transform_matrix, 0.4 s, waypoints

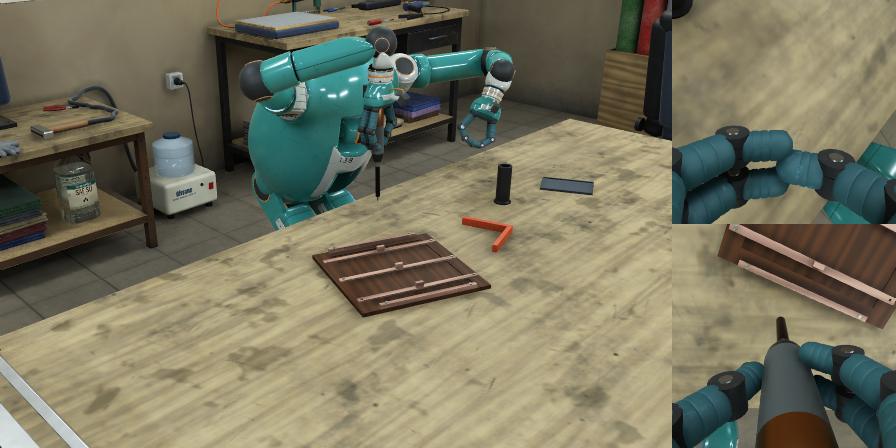R 498 -290 258, 0 -1 -100, 8 -100 1, 20, tips 0 -19 145, 12 17 146, -12 20 146. L 424 185 119, -2 -53 -85, -65 -64 41, 0, tips 0 5 129, 12 -4 130, -12 -4 131. Base. Camera 1660 -1545 813, -66 63 -41, 69 72 -1
right matrix: 0.996 0.084 -0.003 0.498 0.084 -0.996 -0.015 -0.290 -0.004 0.014 -1.000 0.258; gripper: 0.020; thumb: 0.000 -0.019 0.145; index: 0.012 0.017 0.146; middle: -0.012 0.020 0.146
left matrix: 0.757 -0.653 -0.022 0.424 -0.564 -0.636 -0.526 0.185 0.330 0.411 -0.850 0.119; gripper: 0.000; thumb: 0.000 0.005 0.129; index: 0.012 -0.004 0.130; middle: -0.012 -0.004 0.131
base: 0.000 0.000 0.000

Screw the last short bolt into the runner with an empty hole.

right matrix: 0.996 0.084 0.001 0.509 0.084 -0.996 -0.039 -0.440 -0.002 0.039 -0.999 0.213; gripper: 0.005; thumb: 0.000 -0.002 0.137; index: 0.012 0.005 0.142; middle: -0.012 0.004 0.140
left matrix: 0.754 -0.657 -0.011 0.405 -0.653 -0.749 -0.112 0.221 0.066 0.092 -0.994 0.121; thumb: 0.000 0.004 0.128; index: 0.012 -0.003 0.130; middle: -0.012 -0.003 0.130
